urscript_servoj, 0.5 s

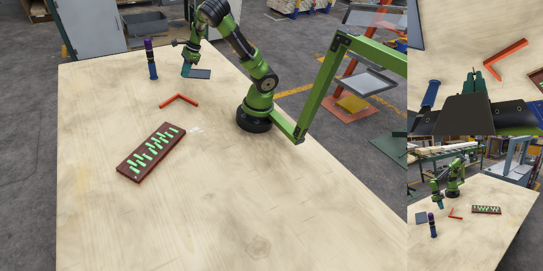R joints 13 38 -71 117 44 77 41, 203 -338 860, 36 0 -93, 2 100 0, 6. Camera 520 583 1430, -29 -63 -72, -91 41 1
servoj([0.2306, 0.6651, -1.2424, 2.0495, 0.7728, 1.3417, 0.7212])
rq_move(239)

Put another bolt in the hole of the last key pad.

servoj([0.1385, 0.4990, -1.0623, 2.1521, 0.7495, 1.3601, 0.4313])
rq_move(255)
